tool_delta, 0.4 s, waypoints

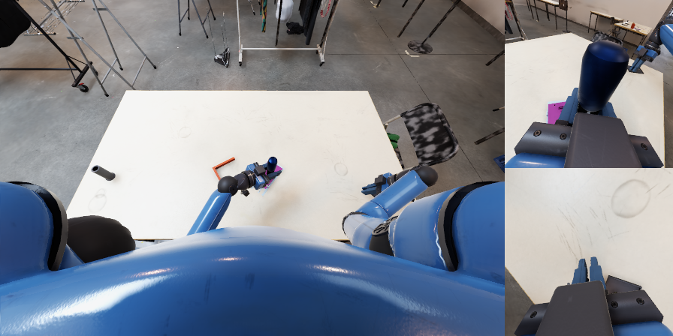R 540 764 263, -32 94 8, 45 8 89, 9. L 95 638 315, 81 35 47, 51 -1 -86, 35. Base. Head 0 63. Camera 821, 0 89 45, 100 0 0

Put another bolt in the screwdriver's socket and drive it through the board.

R422503468510493448501 L501500499500500500465 B500500500 E501500
